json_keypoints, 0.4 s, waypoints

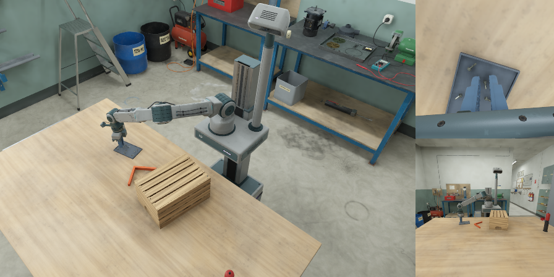R 498 -427 28, 0 0 -100, -81 -59 0, 13. Base. Camera 1187 840 1351, -56 -47 -68, -66 75 2
{"arm": {"points": [497.8, -427.1, 148.1, 511.1, -417.0, 28.1, 484.3, -436.3, 28.1]}, "base": [0.0, 0.0, 0.000]}

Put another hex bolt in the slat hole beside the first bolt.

{"arm": {"points": [498.1, -426.8, 134.5, 511.5, -416.7, 14.5, 484.8, -436.1, 14.5]}}
